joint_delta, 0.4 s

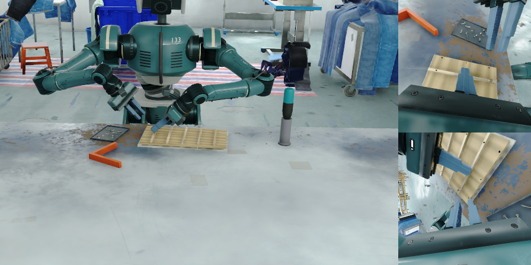R joints 59 47 -58 116 -80 75 23, 378 -71 76, -14 63 -77, 57 -58 -58, 16. L joints 71 37 -81 101 -75 53 -44, 438 -11 40, -7 -73 -68, -99 10 -1, 0. Torso joints 250. Base. Camera 2244 74 705, -94 4 -35, 3 100 3

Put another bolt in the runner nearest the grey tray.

R532520484438578575739496 L498500498498498500499500
